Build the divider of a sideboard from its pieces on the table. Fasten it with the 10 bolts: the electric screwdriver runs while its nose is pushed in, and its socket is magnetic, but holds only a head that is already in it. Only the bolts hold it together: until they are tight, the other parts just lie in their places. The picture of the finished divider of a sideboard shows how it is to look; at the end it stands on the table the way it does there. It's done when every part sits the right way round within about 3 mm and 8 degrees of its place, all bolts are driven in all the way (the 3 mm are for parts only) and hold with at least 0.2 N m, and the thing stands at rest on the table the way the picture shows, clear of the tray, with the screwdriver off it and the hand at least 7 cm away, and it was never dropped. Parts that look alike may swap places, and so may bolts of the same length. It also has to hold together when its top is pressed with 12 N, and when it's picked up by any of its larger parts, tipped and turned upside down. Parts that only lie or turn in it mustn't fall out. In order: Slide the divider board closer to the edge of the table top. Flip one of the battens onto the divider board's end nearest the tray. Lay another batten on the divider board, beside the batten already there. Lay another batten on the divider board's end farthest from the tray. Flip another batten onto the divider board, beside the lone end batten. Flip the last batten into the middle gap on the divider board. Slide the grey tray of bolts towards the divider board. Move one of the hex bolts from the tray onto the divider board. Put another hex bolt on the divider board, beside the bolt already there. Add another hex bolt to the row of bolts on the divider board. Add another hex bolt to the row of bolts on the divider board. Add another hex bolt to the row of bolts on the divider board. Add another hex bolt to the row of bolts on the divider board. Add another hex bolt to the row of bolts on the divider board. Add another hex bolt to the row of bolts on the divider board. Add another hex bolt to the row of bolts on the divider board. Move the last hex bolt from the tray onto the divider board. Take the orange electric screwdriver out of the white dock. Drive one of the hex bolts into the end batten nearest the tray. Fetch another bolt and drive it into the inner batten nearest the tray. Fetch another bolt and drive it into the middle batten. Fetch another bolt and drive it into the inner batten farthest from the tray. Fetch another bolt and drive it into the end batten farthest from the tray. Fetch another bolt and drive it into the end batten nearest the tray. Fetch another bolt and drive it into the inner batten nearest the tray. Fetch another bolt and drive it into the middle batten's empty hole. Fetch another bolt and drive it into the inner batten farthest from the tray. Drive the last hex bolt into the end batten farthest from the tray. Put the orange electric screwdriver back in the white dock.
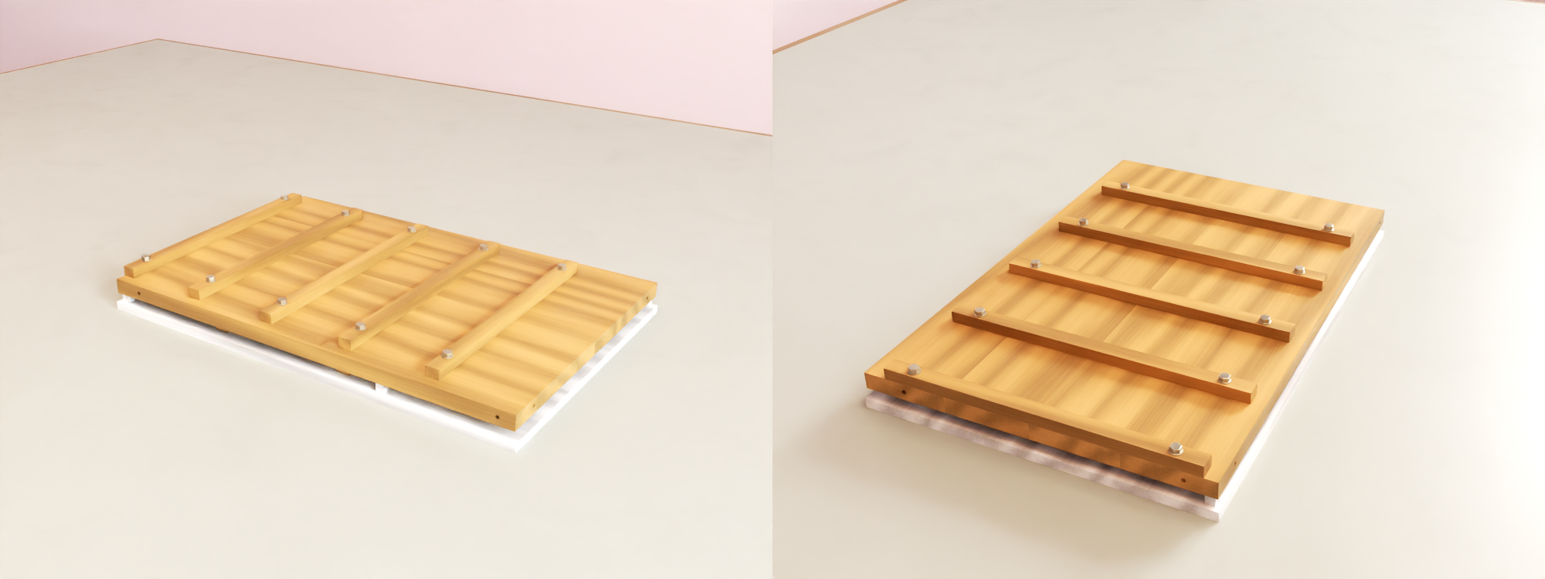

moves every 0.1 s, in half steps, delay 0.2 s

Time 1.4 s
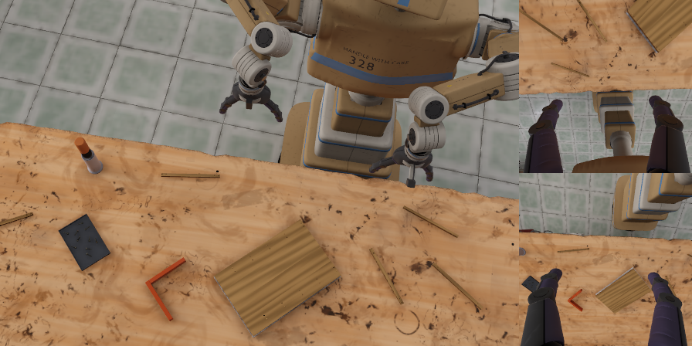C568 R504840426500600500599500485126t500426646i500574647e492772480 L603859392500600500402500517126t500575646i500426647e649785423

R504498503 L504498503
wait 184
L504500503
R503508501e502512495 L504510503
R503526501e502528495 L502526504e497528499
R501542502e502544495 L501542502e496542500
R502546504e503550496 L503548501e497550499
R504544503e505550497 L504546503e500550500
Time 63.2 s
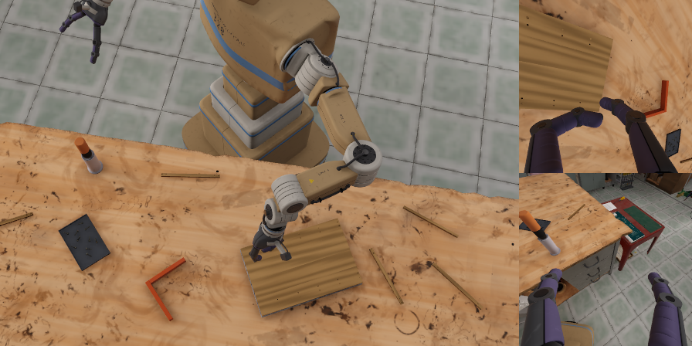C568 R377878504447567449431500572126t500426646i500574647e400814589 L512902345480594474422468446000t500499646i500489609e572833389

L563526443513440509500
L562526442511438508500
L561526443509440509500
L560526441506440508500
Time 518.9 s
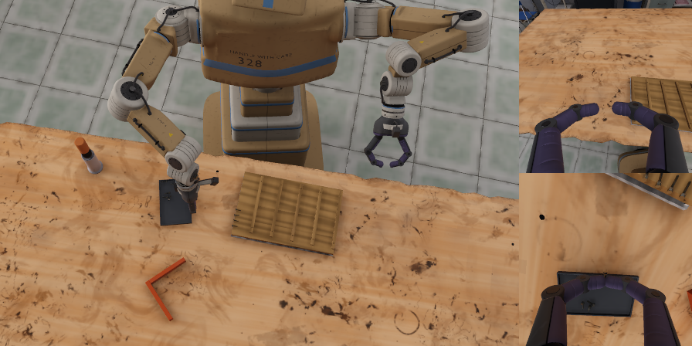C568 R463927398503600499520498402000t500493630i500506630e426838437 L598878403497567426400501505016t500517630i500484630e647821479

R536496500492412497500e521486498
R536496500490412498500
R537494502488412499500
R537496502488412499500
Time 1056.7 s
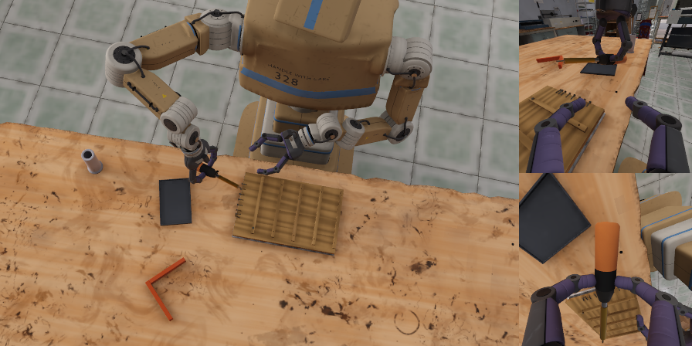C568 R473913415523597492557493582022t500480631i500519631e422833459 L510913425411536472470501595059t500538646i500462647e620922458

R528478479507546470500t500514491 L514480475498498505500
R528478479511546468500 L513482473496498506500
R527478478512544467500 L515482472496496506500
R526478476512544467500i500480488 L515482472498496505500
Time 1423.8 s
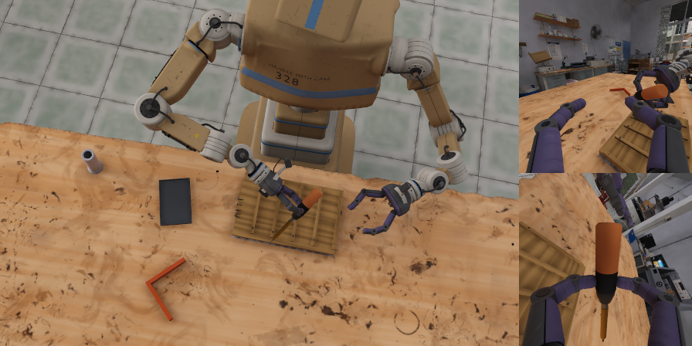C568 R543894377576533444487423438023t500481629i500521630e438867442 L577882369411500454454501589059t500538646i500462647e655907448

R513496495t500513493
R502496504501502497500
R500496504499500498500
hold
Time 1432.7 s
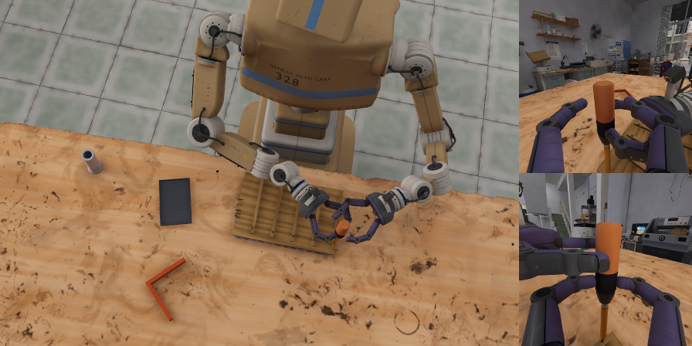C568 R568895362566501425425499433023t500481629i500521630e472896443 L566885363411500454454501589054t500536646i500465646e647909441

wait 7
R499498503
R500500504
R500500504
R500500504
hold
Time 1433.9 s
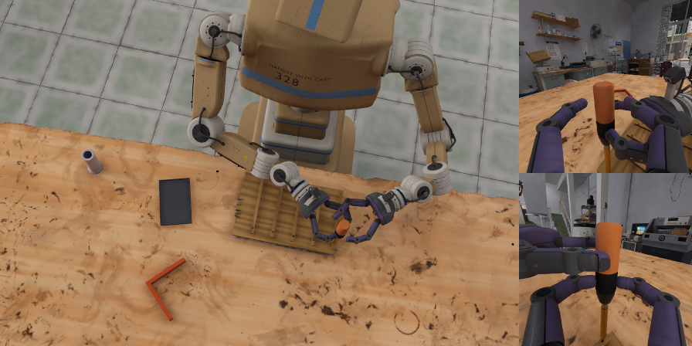C568 R568895362566501425425499434023t500481629i500521630e472897443 L566885363411500454454501589054t500536646i500465646e647909441

R497500504
R497498504
hold
Rt500513494
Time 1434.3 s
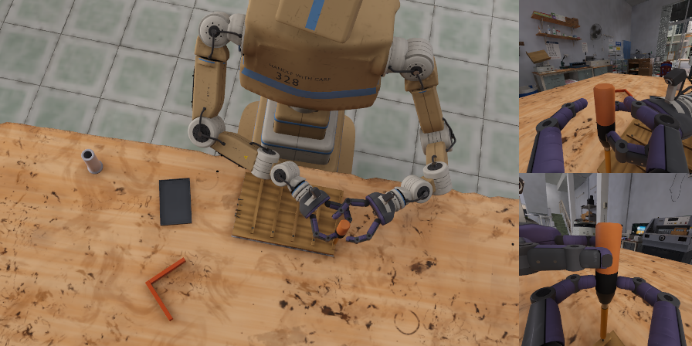C568 R569896362566501425425499434023t500481629i500521630e472897443 L566885363411500454454501589054t500536646i500465646e647909441

hold
hold
hold
hold
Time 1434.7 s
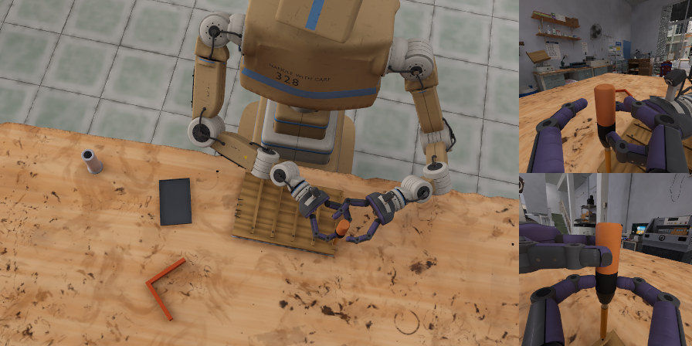C568 R569896362566501425425499434023t500481630i500521630e472897443 L566885363411500454454501589054t500536646i500465646e647909441

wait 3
R499498503
hold
R499498503
hold
hold
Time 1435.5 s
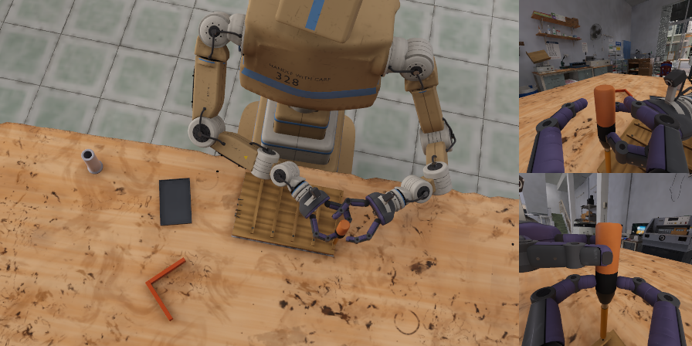C568 R569896362566501425425499434023t500481630i500521630e472897443 L566885363411500454454501589054t500536646i500465646e647909441

Rt500513493
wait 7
Li500501500
R499498503 L499500503t500495499i500507499
R499500503 L498502501t500489498i500516497
R499500503 L498504501t500480495i500528492
R497500504 L499506503t500476493i500532488
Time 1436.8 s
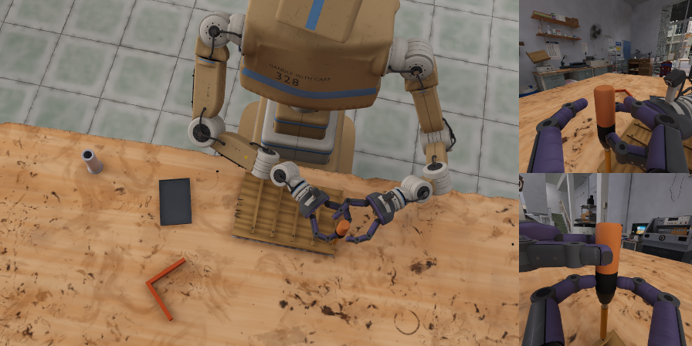C568 R569896362566501425425499434023t500481630i500521630e473897443 L566885363411500454454501589052t500535646i500466646e647909441

R496500502 L499508503t500507502i500490503
R497498499 L499506503t500511503i500485504
R498498501 Lt500512503i500483504
Lt500505501i500491501
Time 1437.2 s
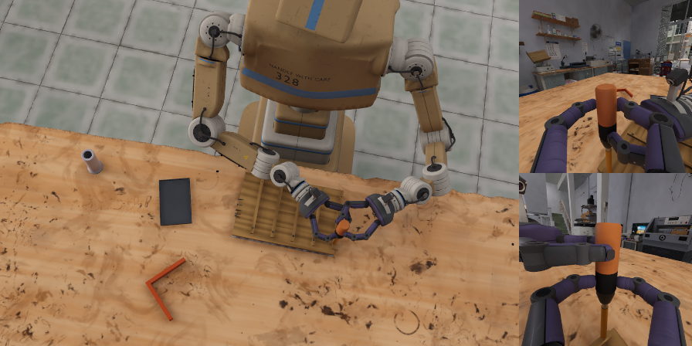C568 R569897362567501425425499433023t500481630i500520630e473898444 L567886363411500454454501589025t500523644i500481644e647910442

Lt500500499i500499500
L497498504t500498499i500503499
hold
hold
L499496503
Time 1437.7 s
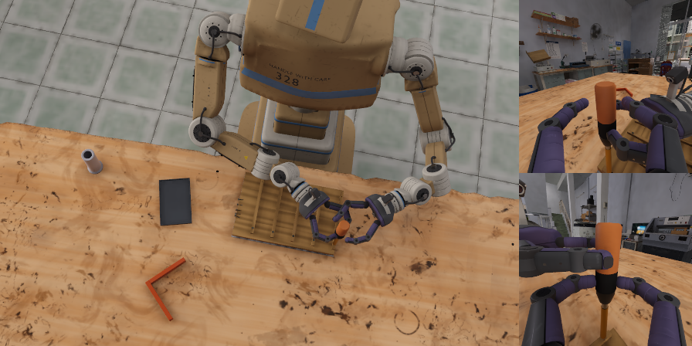C568 R569897362567501425425499433023t500481630i500521630e473898444 L566887363411500454454501589047t500532646i500468647e647910442

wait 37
Lt500496500i500504500
Lt500494499i500509498
Lt500486496i500521494
L500496504t500478493i500532488
Lt500483495i500524492
Lt500481493i500527488
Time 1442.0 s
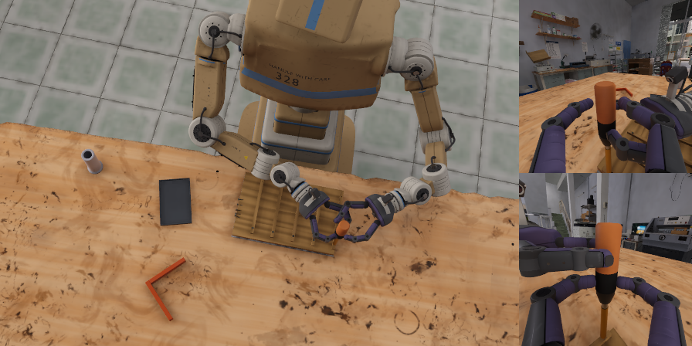C568 R569897362566501425425499433023t500481630i500521630e473898444 L567887363411500454454501589031t500525645i500478645e647910442

Lt500482493
Lt500480493i500529487
hold
Lt500480492
Li500530486
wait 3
Rt500514492i500477485 Lt500478490i500533483
Rt500515491i500475484 L498498501t500476489i500536481
R498498501t500516491 L498500501
R499500503 Lt500475489
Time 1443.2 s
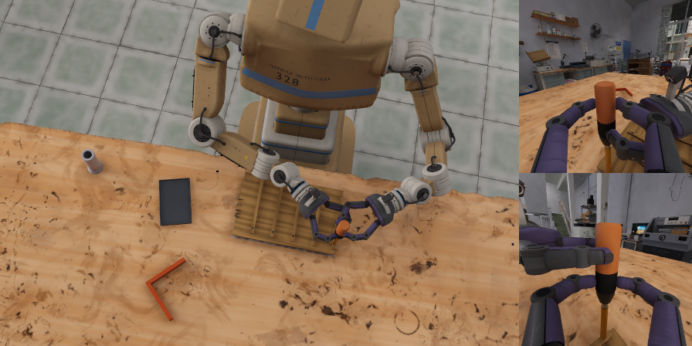C568 R569897362567501425425499433023t500481630i500520630e473898444 L567887363411500454454501589023t500521645i500481645e647910442

L499502503
R499502503 L499502503500500500500
hold
hold
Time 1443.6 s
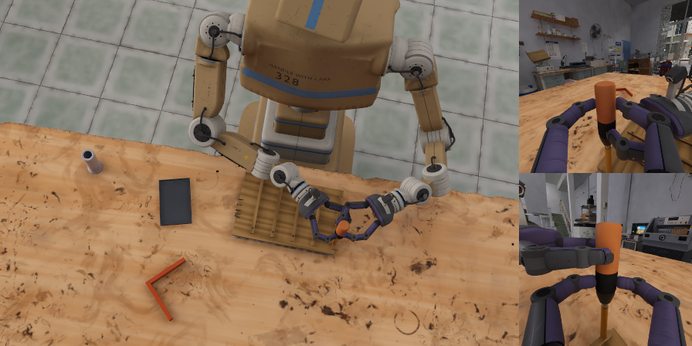C568 R569898362567501425425499433023t500481630i500521630e473898444 L567888363411500454454501589023t500521645i500481645e647910442

R499500503
hold
hold
hold
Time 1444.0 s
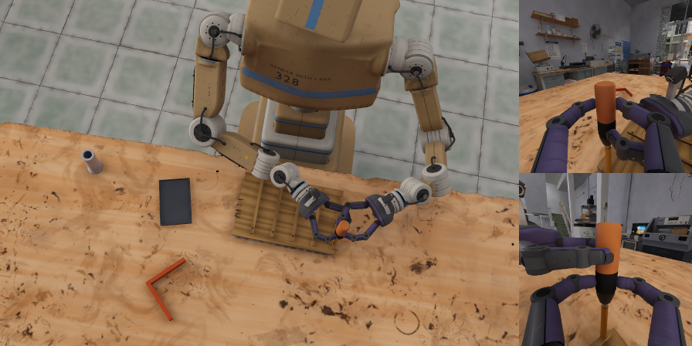C568 R569898362567501425425499433023t500481630i500521630e473898444 L567888363411500454454501589023t500521645i500481645e647910443

R499500503 L497500504
R499502503
L499500503
hold
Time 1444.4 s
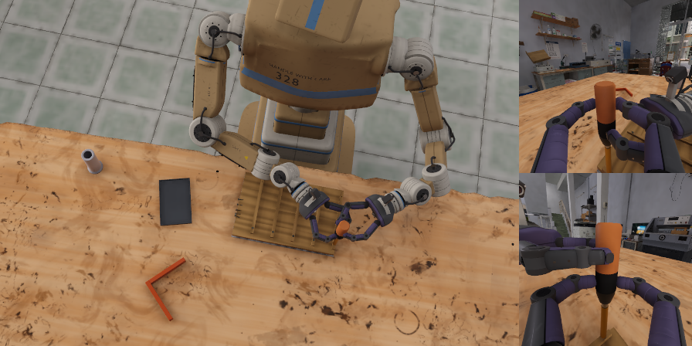C568 R569898362567501425425499433023t500481630i500521630e473898444 L567888363411500454454501589023t500520645i500481645e647910443

hold
R497500504 L499500503
hold
hold
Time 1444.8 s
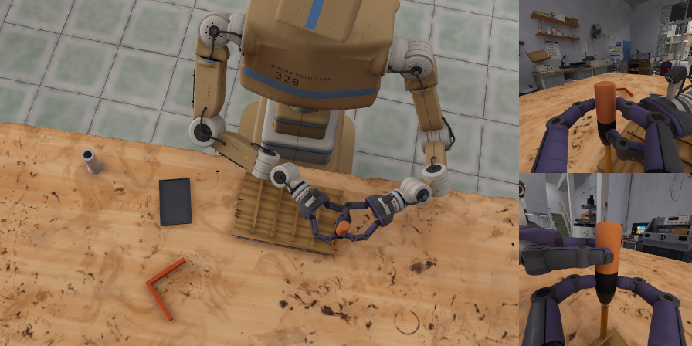C568 R569898362567501425425499433023t500481630i500521630e473898444 L567888363411500454454501589023t500520645i500481645e647910443

R499500503
R499502503
hold
hold
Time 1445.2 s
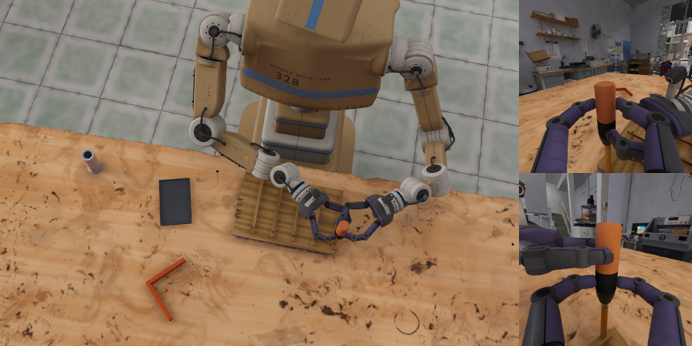C568 R569898362567501425425499433023t500481630i500521630e473898444 L567888363411500454454501589023t500521645i500481645e647910443

hold
L496498502
hold
L499500503
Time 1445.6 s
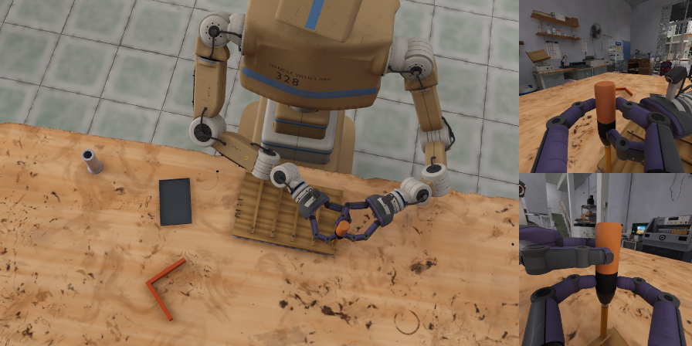C568 R569899362567501425425499433023t500481630i500521630e473898444 L567888363411500454454501589023t500521645i500481645e647910443

hold
R499500503
R498500501
hold
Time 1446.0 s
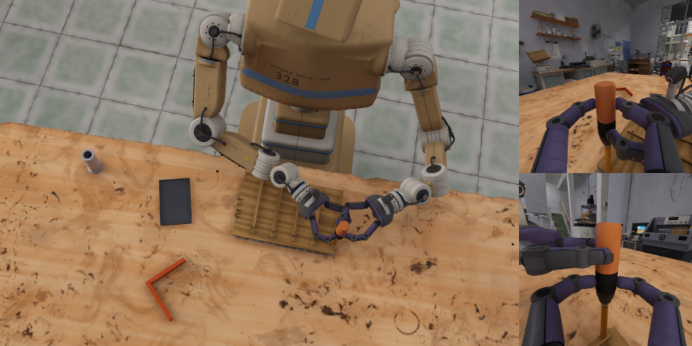C568 R569899362567501425425499433023t500481630i500521630e473898444 L567889363411500454454501589023t500521645i500481645e647910443

hold
hold
R500500500 L499500503
hold
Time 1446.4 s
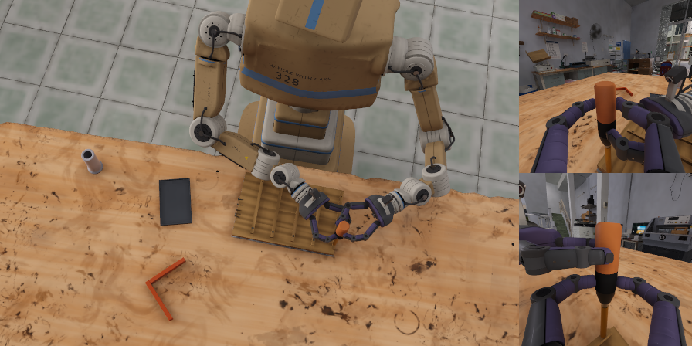C568 R569899362567501425425499433023t500481630i500521630e473898444 L567889363411500454454501589023t500520645i500481645e647910443

L499500503t500476489i500536480
R498500501
L497498504
hold
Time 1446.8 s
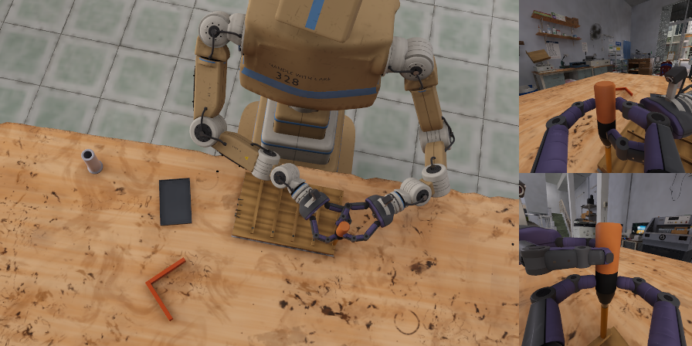C568 R569899362567501425425499433023t500481630i500521630e473898444 L567889363411500454454501589023t500520645i500481645e647910443

hold
R498500501
L498498505
L498500505
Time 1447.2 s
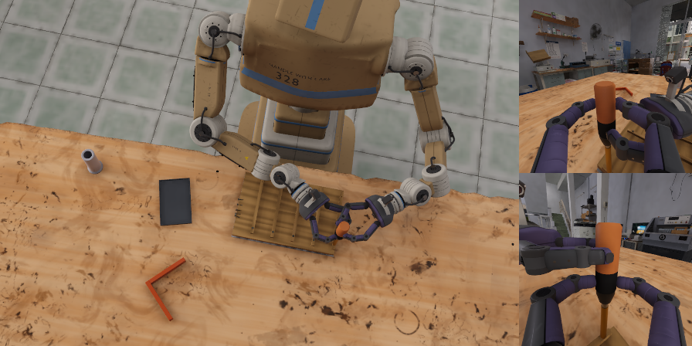C568 R569899362567501425425499433023t500481630i500521630e473898444 L567889363411500454454501589023t500520645i500481645e647910443

R496500502
hold
R498500501 L499500503
hold
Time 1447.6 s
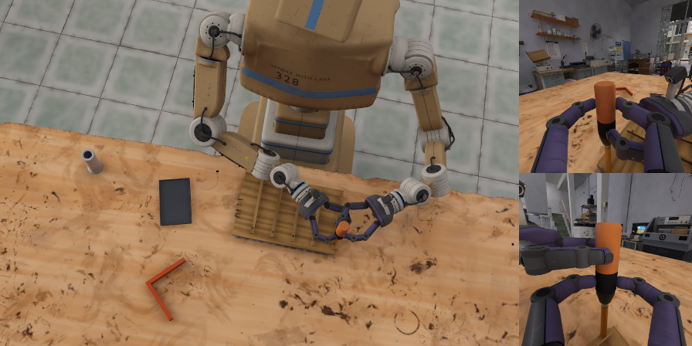C568 R569899362567501425425499433023t500481630i500521630e473898444 L567889363411500454454501589023t500520645i500481645e647910443

R498500501
L498500501
Rt500515493i500474483 Lt500474488i500534483
Rt500515492
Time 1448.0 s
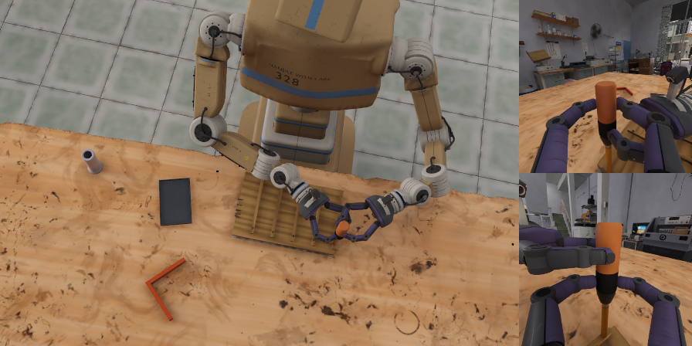C568 R569899362567501426426499433023t500481629i500521630e473899444 L567889363411500454454501589023t500521645i500482644e647910443

R497498504 Li500535482
L499500503
R499500503
L499502503
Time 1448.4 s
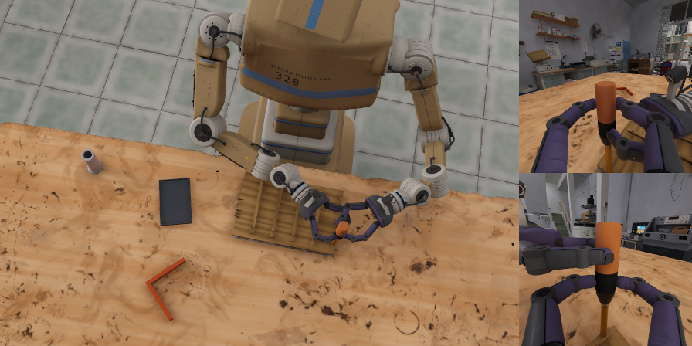C568 R569900362567501425425499433023t500481630i500520630e473899444 L567889363411500454454501589023t500521645i500482644e647910443

hold
R499500503 L497502504
R498500501
hold
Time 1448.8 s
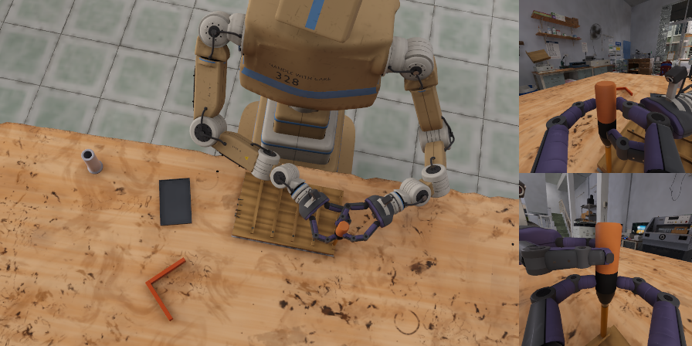C568 R569900362567501425425499433023t500481630i500520630e473899444 L567890363411500454454501589023t500521645i500481644e647910443

R500500500
L498502501
R499500503
hold
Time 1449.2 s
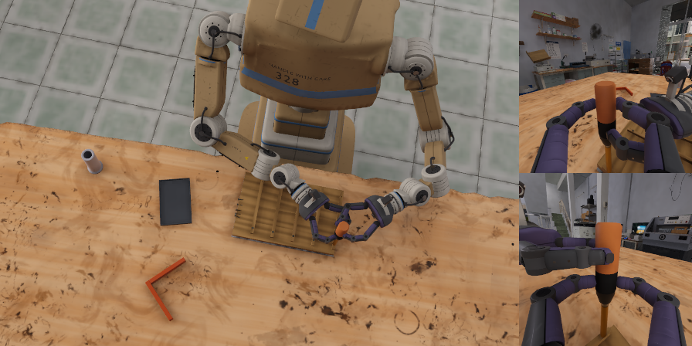C568 R569900362567501425425499433023t500481629i500520630e474899444 L567890363411500454454501589023t500521645i500481644e647910443

hold
hold
hold
hold
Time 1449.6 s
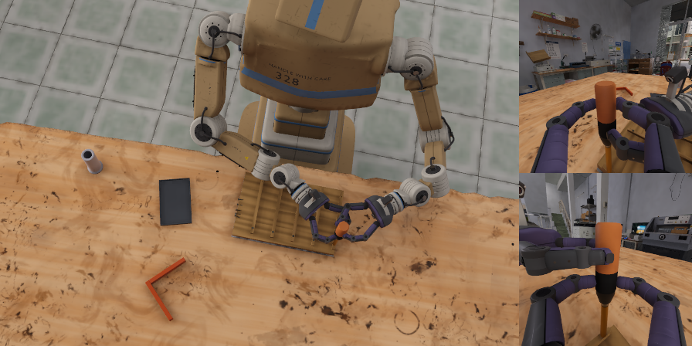C568 R569900362566501425425499434023t500481629i500520630e474899444 L567890363411500454454501589023t500521645i500481644e647910443

R500496504 L499498503
R499494503 L499496503
R498492501
R499492503 L499496503
hold
R499494503
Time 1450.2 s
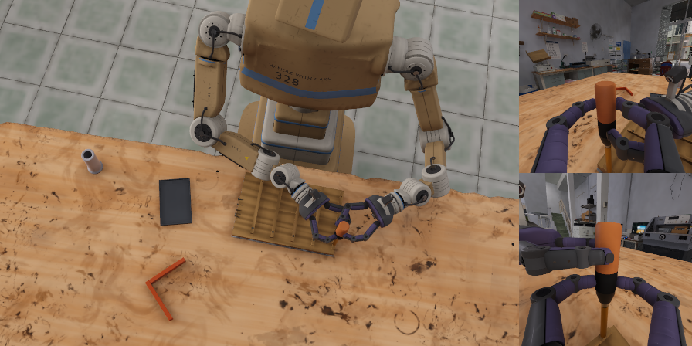C568 R569899362567501425425499433023t500481630i500520630e473899444 L567889363411500454454501589023t500521645i500481644e647910443

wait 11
Li500535482
hold
hold
hold
L497500504
hold
hold
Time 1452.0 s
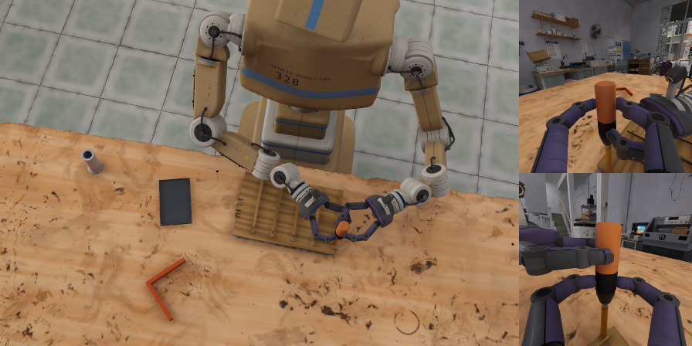C568 R569899362567501425425499433023t500481630i500520630e473899444 L567889363411500454454501589023t500521645i500481644e647910443

L499500503
hold
hold
hold
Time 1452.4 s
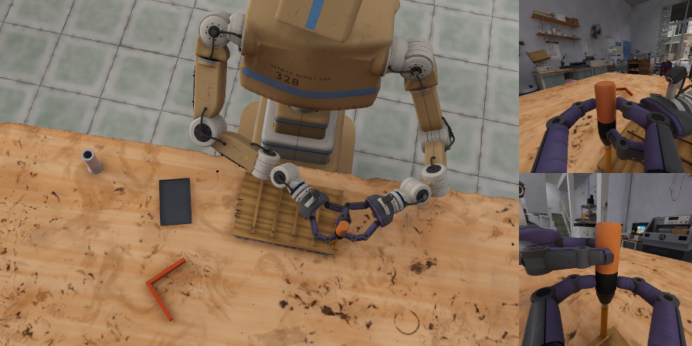C568 R569899362567501425425499433023t500481630i500520630e473899444 L567889363411500454454501589023t500521645i500481645e647910443

hold
hold
hold
Lt500474487
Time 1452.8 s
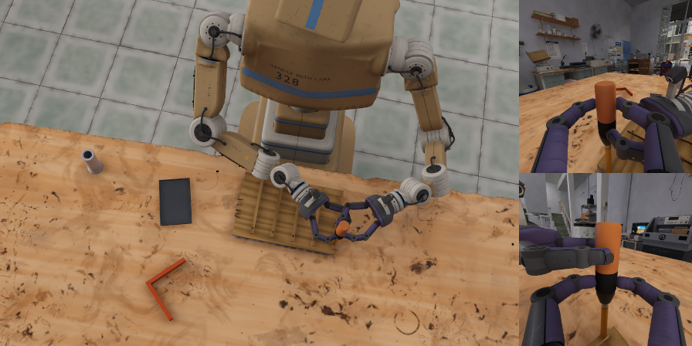C568 R569899362567501425425499433023t500481630i500520630e473899444 L567889363411500454454501589023t500521645i500481645e647910443

hold
hold
hold
Lt500475488
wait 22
Lt500483493i500524490
Lt500496499i500506499
Lt500502500i500499500
Lt500503500i500497500
Lt500505500i500494500
Lt500506501i500493501
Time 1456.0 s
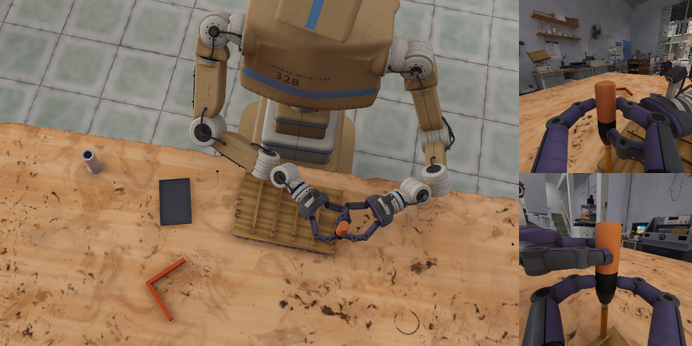C568 R569899362566501425425499434023t500481630i500520630e473899444 L567889363411500454454501589026t500522645i500480645e647910443

Li500494501
hold
Lt500508500i500491501
hold
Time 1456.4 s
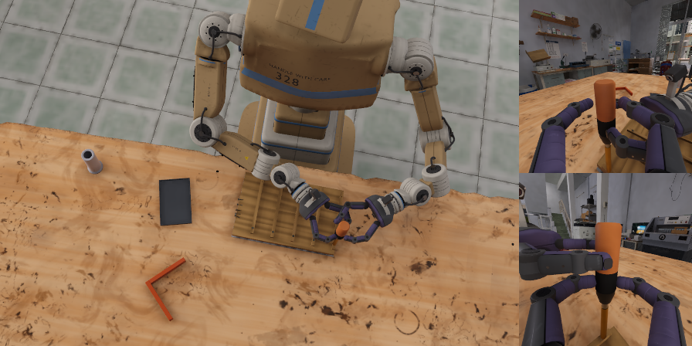C568 R569899362566501425425499434023t500481630i500520630e473899444 L567889363411500454454501589038t500528646i500473646e647910443

hold
hold
hold
hold
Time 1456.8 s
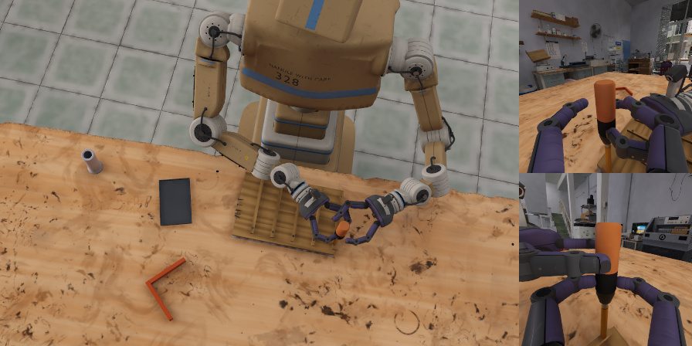C568 R569899362566501425425499433023t500481630i500520630e473899444 L567889363411500454454501589054t500536646i500465647e647910443

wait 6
R496496502501500497500i500476484 L502496504
R495498498502500495500t500514493i500477486 L509498509
R490498494505500493500 L522496516
R487498491510500488500t500513493i500478486 L539494523
R483498488513500487500e494496496 L546494528
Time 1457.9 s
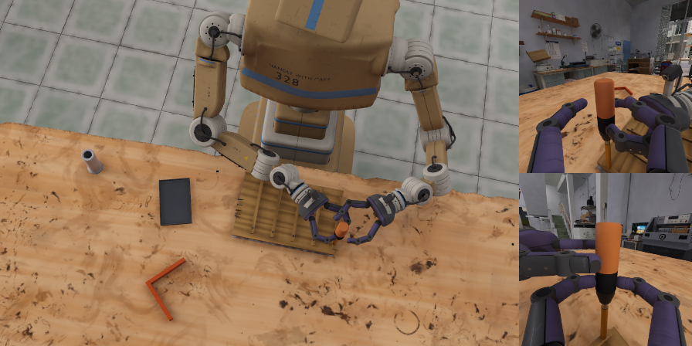C568 R568899362567500425425502433023t500481630i500520630e473899444 L569889364411500454454501589055t500536646i500465647e648910444

R483498488513500487500 L542496526
R481498489512500485500i500478487 L532498520
R484500490512500485500
R484500490512500485500i500479487 L502496504
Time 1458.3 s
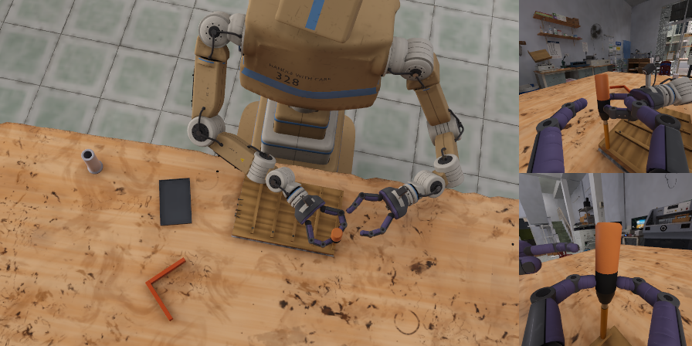C568 R565899359567501426427515434023t500481630i500520630e472898444 L578889369411500454454501589055t500536646i500464647e654910450

R481502489512500485500
R482502491512500485500t500513494
R484504490512502485500
R487502493510500488500
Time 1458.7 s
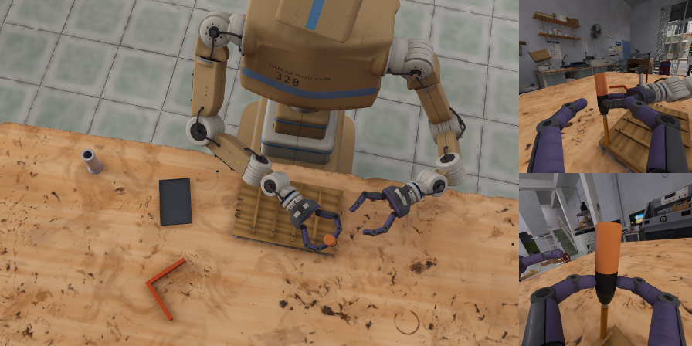C568 R562900356567500426429530436023t500481630i500520630e471899445 L579889370411500454454501589055t500536646i500464647e656909451

R491498496505500493500e506504504
R495494498503500496500
R497490499t500513493e508504503
R496486500
